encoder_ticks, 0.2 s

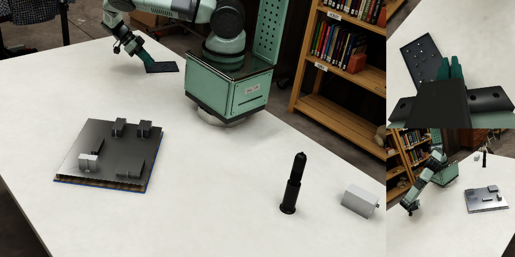R joints 44 80 -46 84 27 75 133, 56 -416 818, -49 55 -68, 74 67 2, 6. Camera 1039 1033 1687, -54 -62 -57, -78 62 7
2544,2960,1528,3008,2352,2907,3563,6

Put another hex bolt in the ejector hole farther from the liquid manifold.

2448,2896,1546,3113,2368,2785,3521,5
